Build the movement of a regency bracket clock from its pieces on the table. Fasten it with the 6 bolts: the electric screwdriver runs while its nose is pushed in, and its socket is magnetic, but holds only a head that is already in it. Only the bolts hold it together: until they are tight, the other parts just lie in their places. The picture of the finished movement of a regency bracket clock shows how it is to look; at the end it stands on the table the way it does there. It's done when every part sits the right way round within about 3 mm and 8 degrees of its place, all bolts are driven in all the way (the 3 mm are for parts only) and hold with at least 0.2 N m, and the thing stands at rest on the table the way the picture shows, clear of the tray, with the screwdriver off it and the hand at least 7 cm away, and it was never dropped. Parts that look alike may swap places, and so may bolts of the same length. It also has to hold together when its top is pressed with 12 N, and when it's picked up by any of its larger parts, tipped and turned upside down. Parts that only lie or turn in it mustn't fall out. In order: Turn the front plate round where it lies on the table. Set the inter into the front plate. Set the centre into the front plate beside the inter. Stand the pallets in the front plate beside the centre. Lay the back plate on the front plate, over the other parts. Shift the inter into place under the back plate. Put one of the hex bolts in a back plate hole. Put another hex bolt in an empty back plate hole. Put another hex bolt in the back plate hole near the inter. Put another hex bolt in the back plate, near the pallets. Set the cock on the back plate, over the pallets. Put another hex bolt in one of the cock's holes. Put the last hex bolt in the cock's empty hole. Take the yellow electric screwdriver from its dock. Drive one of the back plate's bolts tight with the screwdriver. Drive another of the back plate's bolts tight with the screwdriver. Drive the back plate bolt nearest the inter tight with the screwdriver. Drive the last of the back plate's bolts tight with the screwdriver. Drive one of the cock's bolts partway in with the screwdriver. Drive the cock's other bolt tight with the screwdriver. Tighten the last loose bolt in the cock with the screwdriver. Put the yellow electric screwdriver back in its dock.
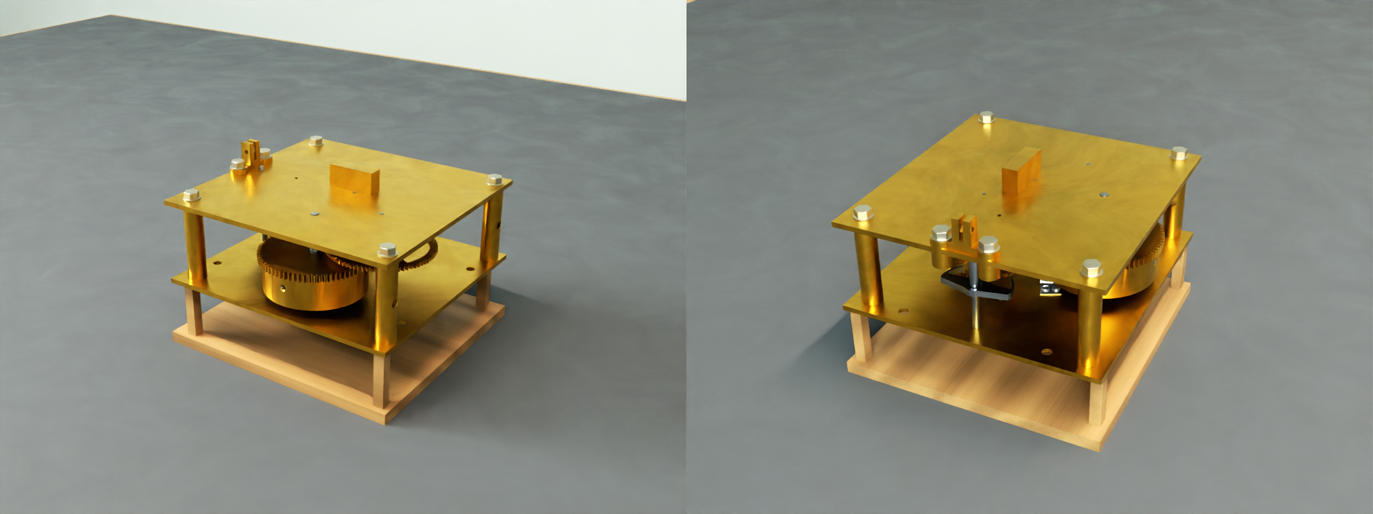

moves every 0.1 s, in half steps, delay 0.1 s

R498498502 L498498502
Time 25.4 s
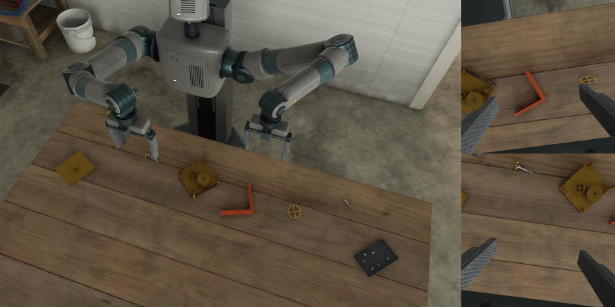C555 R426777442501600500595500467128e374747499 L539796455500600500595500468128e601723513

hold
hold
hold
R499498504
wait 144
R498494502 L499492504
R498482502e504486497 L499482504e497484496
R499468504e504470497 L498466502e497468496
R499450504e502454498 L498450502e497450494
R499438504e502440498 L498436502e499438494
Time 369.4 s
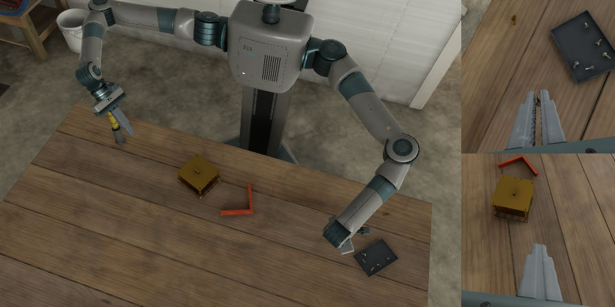C555 R411802480547581464440499420000e380742589 L616846396540585534524526406008e645755430

L369470550503518526500e471490485
L369472548503518526500
L368476546503518524500
L368478546503518524500
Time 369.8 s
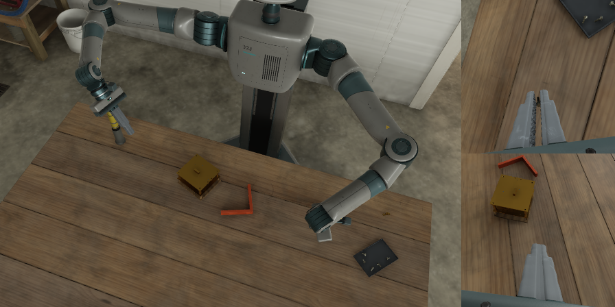C555 R411802480547581464440499420000e380741589 L595840403531590531510530405008e641753428

L366480547502518522500
L367476549502518522500e440500477
L365476549500518522500
L367478551500518522500
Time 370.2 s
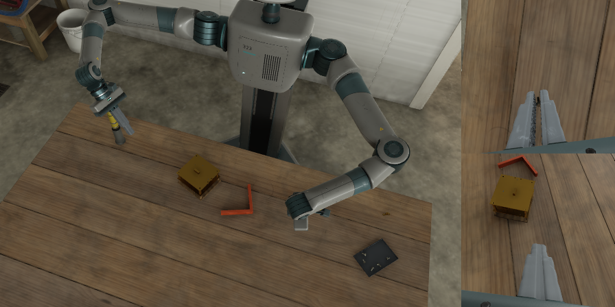C555 R411802480546581464440499420000e380741589 L574837410524593530496531405008e634754425

L369482550500518522500
L371484548500518522500
L371484548498518523500e426506484
L369484548498518523500
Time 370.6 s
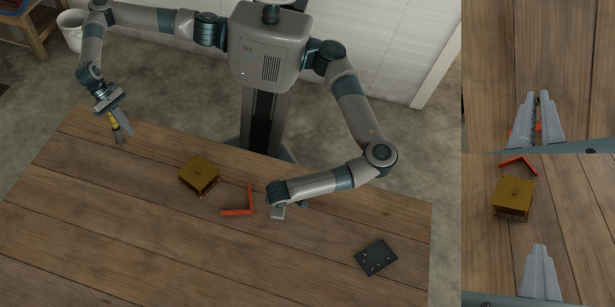C555 R411802480547581464440499420000e380742589 L553834418516595527483530406008e623754422

L369486548498518523500
L368490546496520523500
L368494544496520523500e415512492
L366494545495522525500
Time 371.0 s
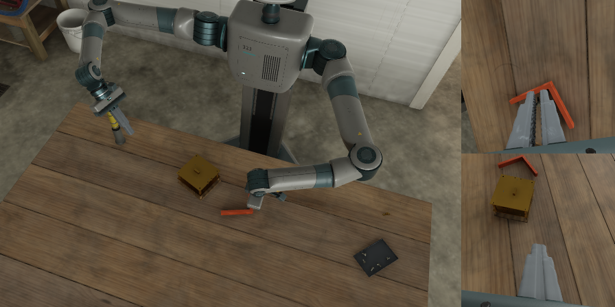C555 R411802480547581464440499420000e380742589 L531832425507596525470526408008e611755420

L366496547495522525500
L367500549493524526500
L365504551493524528500e409520506
L360506554492526530500
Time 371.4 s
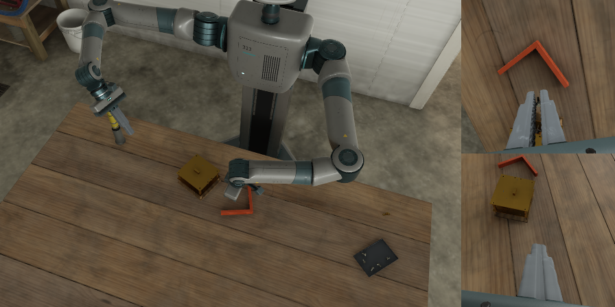C555 R411802480547581464440499420000e380742589 L510832432497597522456519412008e597758419

L365508551490528531500
L378510544490528531500
L405518535489522525500
L430530528493514518500
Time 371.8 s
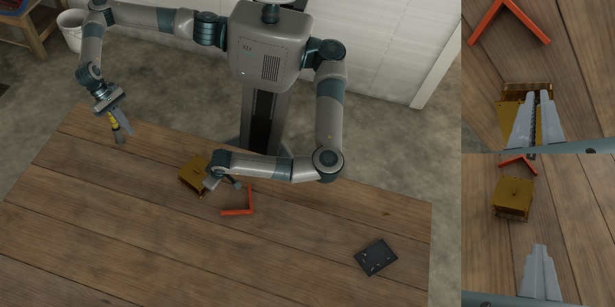C555 R411802480547581464440499420000e380742589 L488833440486597519441507420008e583761421

L457538519496508511500
L480540510
L493534505
hold
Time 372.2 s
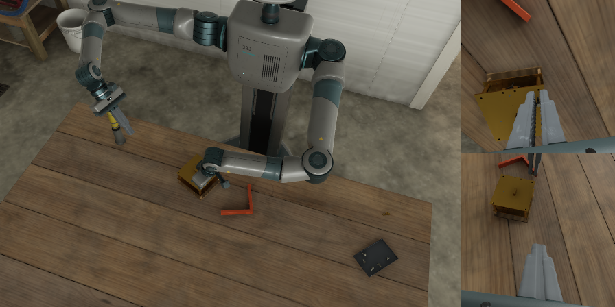C555 R411802480547581464440499420000e380742589 L478838443479596517436500424008e577766423

hold
hold
hold
hold
hold
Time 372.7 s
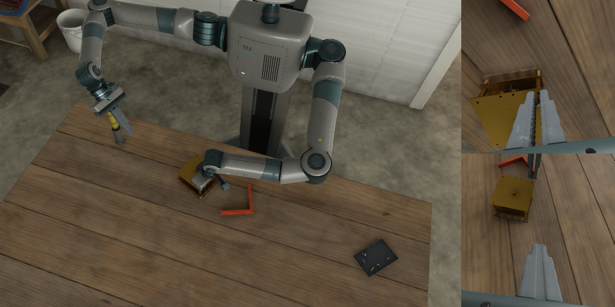C555 R411802480547581464440499420000e380742589 L478841444479596517435500424008e577768423

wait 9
L502506500
L502516498
L502518500
hold
hold
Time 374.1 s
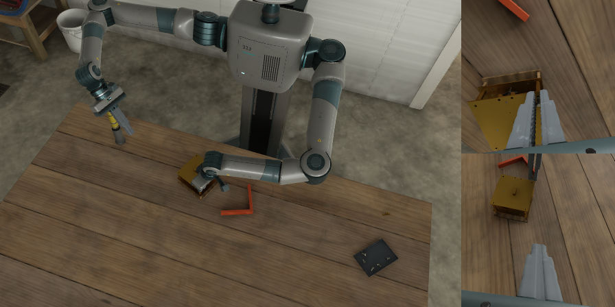C555 R411802480547581464440499420000e380742589 L478843443479596517435500424008e577769424

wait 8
L504500501
L504502501502498500500
L504504501
L502504502
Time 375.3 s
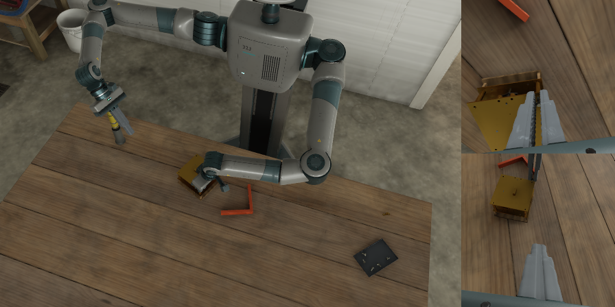C555 R411802480547581464440499420000e380742589 L478844443479596517436500424008e577770424

hold
L500502502
L500504502
L498504502
hold
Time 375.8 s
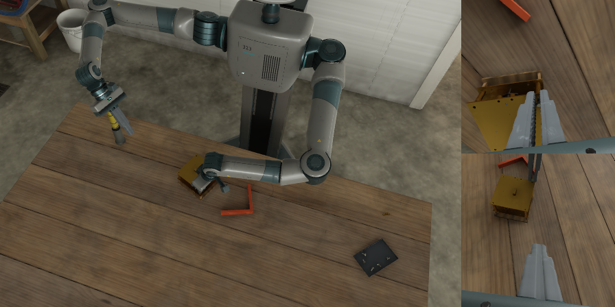C555 R411802480547581464440499420000e380742589 L478844444479596518436501423008e577770424

L501506504503500506500
L502506502508500511500e520514500
L504508501511500516500
L506504499514500518500
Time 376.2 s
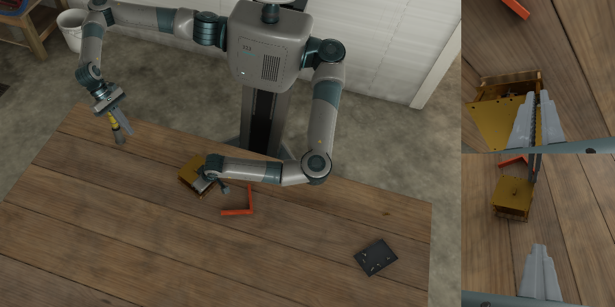C555 R411803480547581464440499420000e380742589 L478845444476595520436501423008e578771424

L506502501514500518500
L506504499513500516500
L504504499509500513500
L504504499505500507500
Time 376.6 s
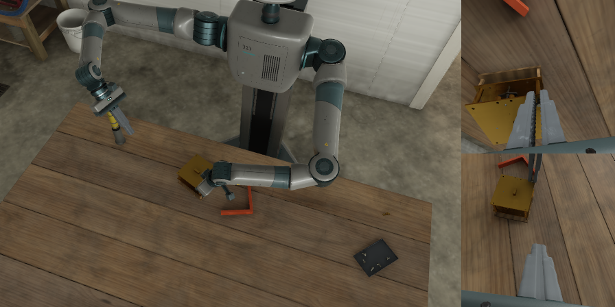C555 R411802480546581464440499420000e380742589 L478845444467590528436500423008e585775424

hold
hold
hold
hold
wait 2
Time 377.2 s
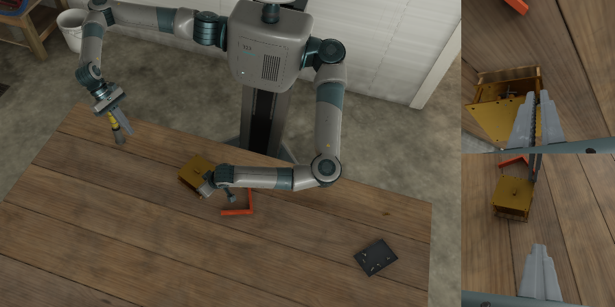C555 R411802480547581464440499420000e380742589 L478845444465589530436500423008e587777425

hold
L504504499500500498514
L504504499500500498506
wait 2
L503498504
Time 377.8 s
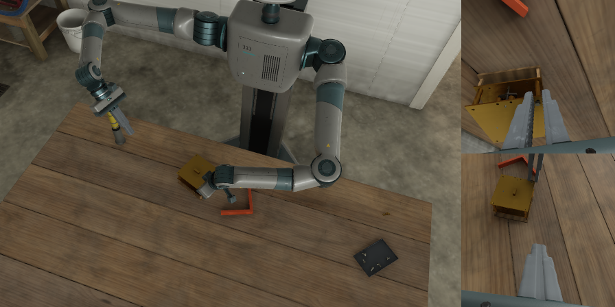C555 R411802480547581464440499420000e380742589 L478846443465589530436500423014e587777425

L503484504
L501470504
L500458502
L500458502
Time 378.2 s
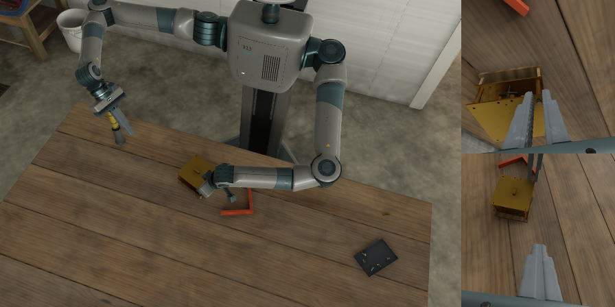C555 R411802480547581464440499420000e380742589 L478844443465589529436501423014e587776424

L500470502
hold
hold
hold
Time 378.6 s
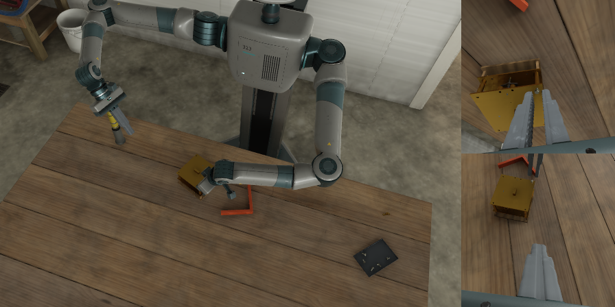C555 R411802480547581464440499420000e380742589 L478839443465589529436500423014e587774423

hold
hold
hold
hold
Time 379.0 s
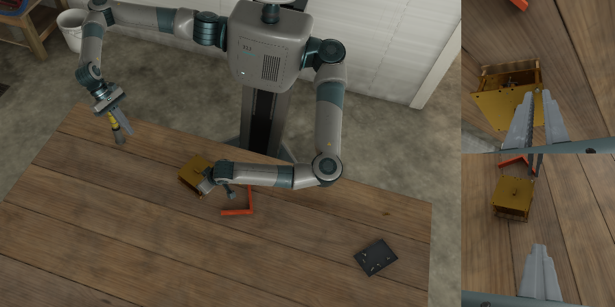C555 R411802480547581464440499420000e380742589 L478839443465589529436501423014e587774423

hold
hold
hold
hold
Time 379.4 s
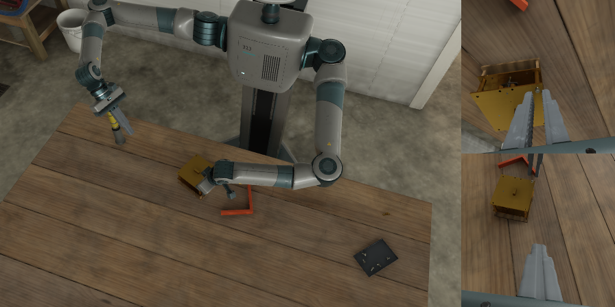C555 R411802480547581464440499420000e380742589 L478839443465589529436501423014e587774423

hold
hold
hold
hold
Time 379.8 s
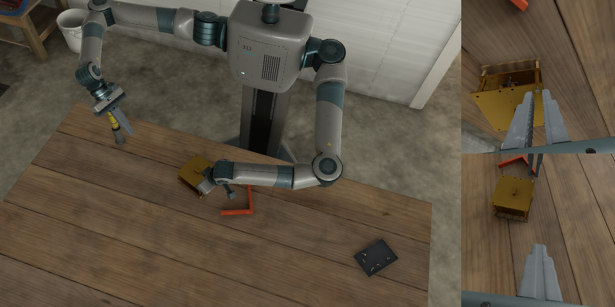C555 R411802480547581464440499420000e380742589 L478839443465589529436501423014e587774423

hold
hold
hold
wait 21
L504498499500500500506
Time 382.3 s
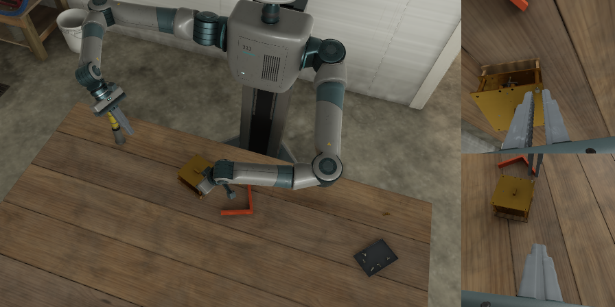C555 R411802480547581464440499420000e380742589 L478839443465589529436501423014e587774423

L523500491498494500500
L551502480496486499500
L583502467493476497500e584488492
L610498458493470495500
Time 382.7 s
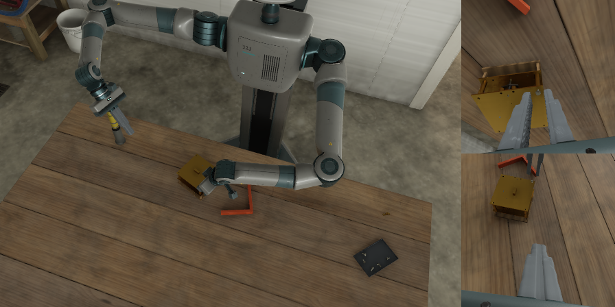C555 R411802480547581464440499420000e380742589 L480839442465589528438500422020e590774423

L624498447493466495500
L629498442493466497500
L631498440493466497500
L633496441496466499500e633482521
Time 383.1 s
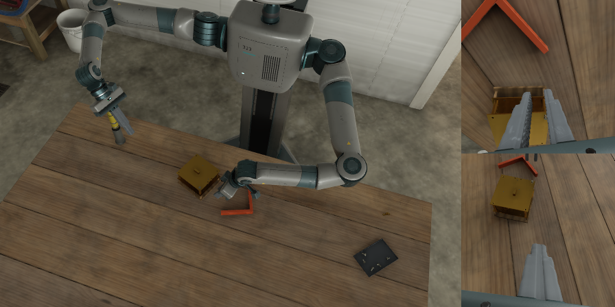C555 R411802480547581464440499420000e380742589 L498839434463591518453498412020e609771423

L632496446496466499500
L632496447496468499500
L629496450494468501500
L628494448494470501500
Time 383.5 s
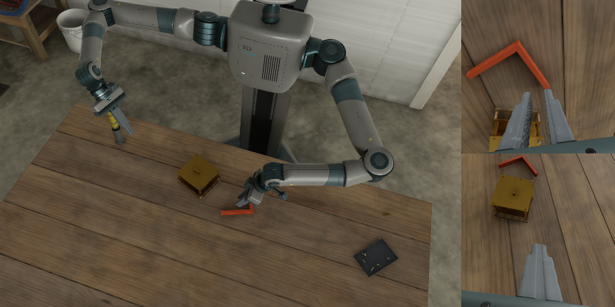C555 R411802480547581464440499420000e380742589 L519839425461592508470495405020e630768427

L630492448494470503500
L630490448494470503500e615474557
L633490449494468503500
L635492449495468505500
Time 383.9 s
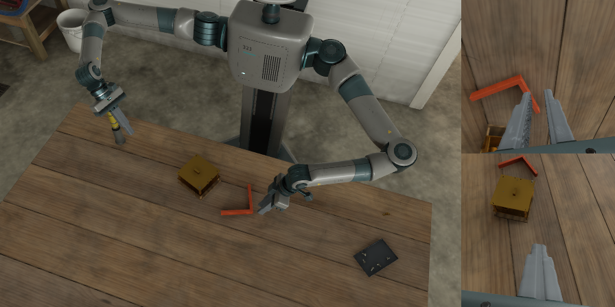C555 R411802480547581464440499420000e380742589 L539838416459591498486492401020e650766435

L632494446495468505500
L631494442495470507500
L629494440495470507500
L631496440495470507500
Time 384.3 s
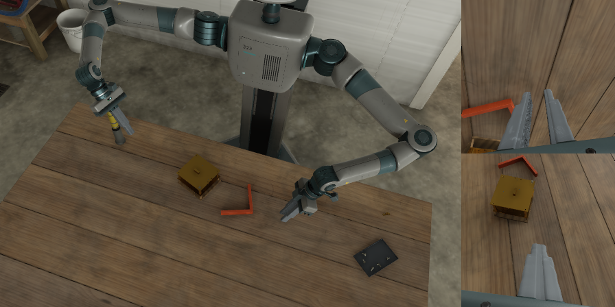C555 R411802480547581464440499420000e380742589 L560837408458590488504489401020e667762446

L631496442496468509500
L632496444496468509500
L632496446496468511500
L634496447496468511500
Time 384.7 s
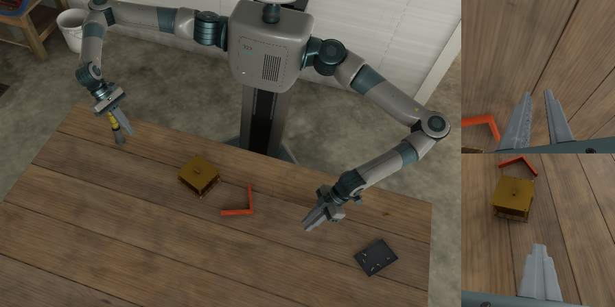C555 R411802480547581464440499420000e380741589 L581837398456588479521488403020e680758458

L634500447494468513500
L636502447494466513500
L636504443495466515500
L637502440495464517500
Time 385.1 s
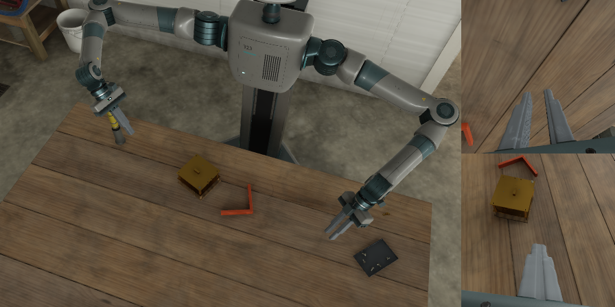C555 R411802480546581464440499420000e380741589 L602837389455584470539488409020e688753469

L635504441494464520500
L634508443494462522500
L628516446494460524500
L622522447495460525500
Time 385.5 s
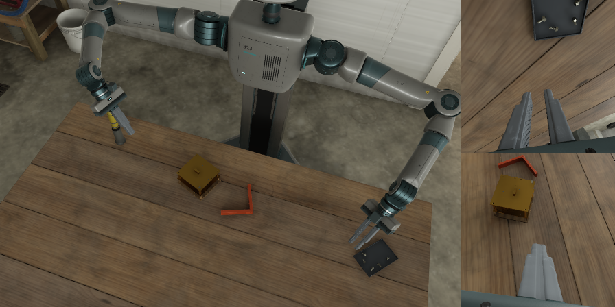C555 R411802480546581464440499420000e380741589 L623838380453578459557491418020e693751476

L607526452495464525500
L590526458494470522500
L564526471497478515500
L542526484
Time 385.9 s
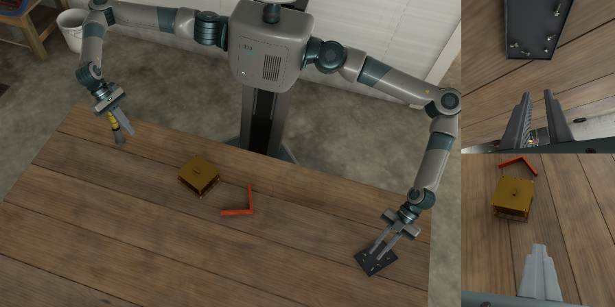C555 R411802480546581464440499420000e380741589 L641842372452571448573499431020e694751478

L523518493498494502500
hold
hold
hold
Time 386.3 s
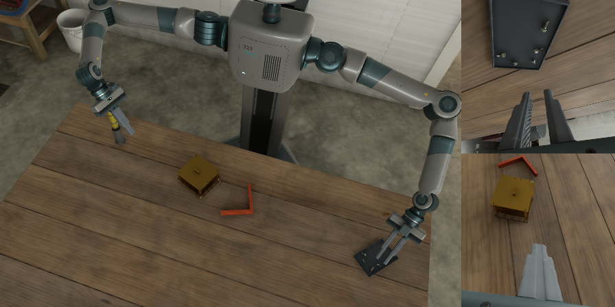C555 R411802480546581464440499420000e380741589 L646845370453568444576500436020e693754478

hold
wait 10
L500506502500500500492
L500520502500498500500e493508487
L498540500500496500500
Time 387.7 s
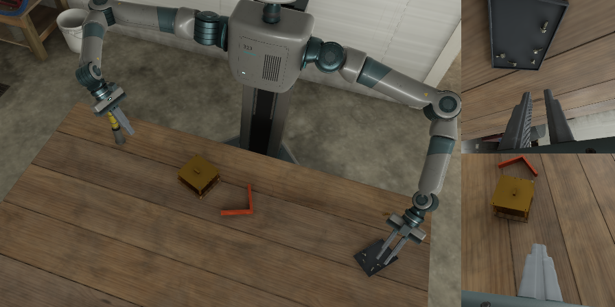C555 R411802480546581464440499420000e380741589 L647846370453568444577500436015e693754478

L495558497500494500500
L493568495500494500500
L493568493500494500500e482552483
L493556495
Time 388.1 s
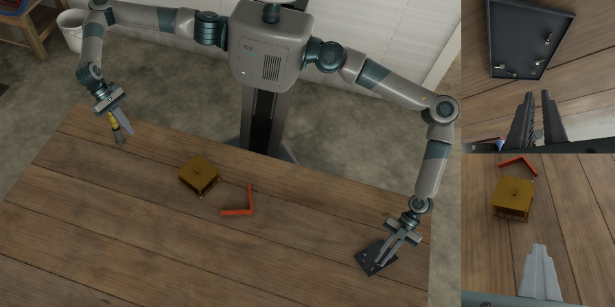C555 R411802480546581464440499420000e380741589 L646853369454568443578500437012e691757475

L491542496
L493528495e489532494
L491522494
L495516495
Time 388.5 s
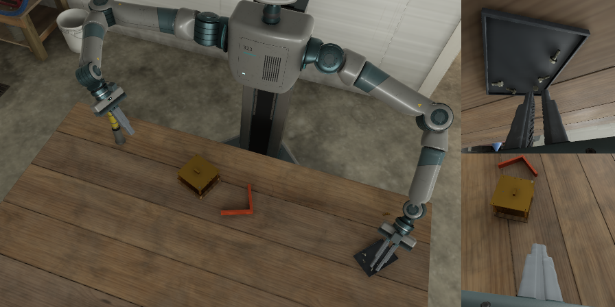C555 R411802480546581464440499420000e380742589 L645861368455568442579500439012e689764473

hold
hold
L500502500
hold
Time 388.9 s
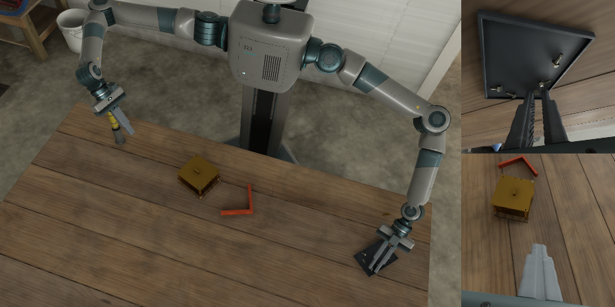C555 R411802480546581464440499420000e380742589 L644863367455568442579500439012e688766473

L500502500500498500488
hold
hold
L500500502
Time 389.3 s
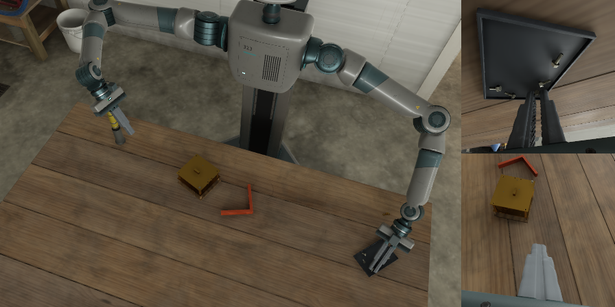C555 R411802480546581464440499420000e380742589 L644863367456568442580500440008e688766473

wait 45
L501488504
L499470504
L499446504
L499428504
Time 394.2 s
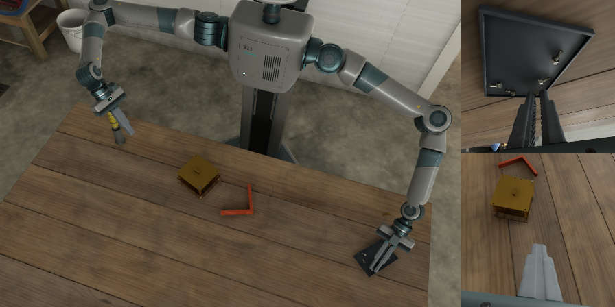C555 R411802480546581465440499420000e380742589 L644861367456569442580500440008e688765473

L499426504
L498436502
L500456500
L500476500
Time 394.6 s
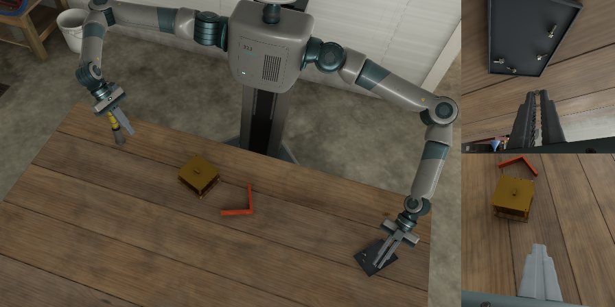C555 R411802480546581464440499420000e380742589 L644851367456569442580500440008e691758475

hold
L500494502
hold
hold
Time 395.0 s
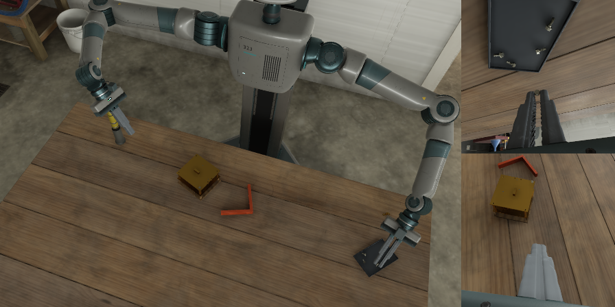C555 R411802480546581464440499420000e380742589 L644849367456569442580500440008e692756475

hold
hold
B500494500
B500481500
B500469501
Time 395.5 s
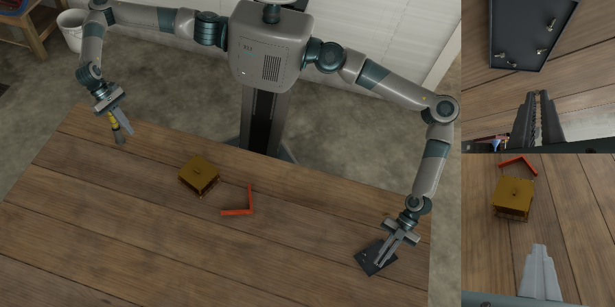C555 R411802480546581465440499420000e379742589 L643849367456568442580501439008e691756476

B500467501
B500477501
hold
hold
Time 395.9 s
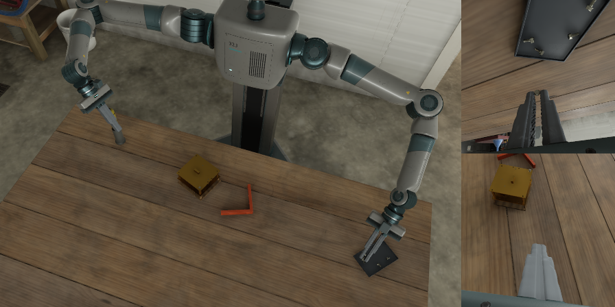C555 R397803485547581464440500420000e368742593 L631847372457569442580499440009e680756480

hold
hold
hold
hold
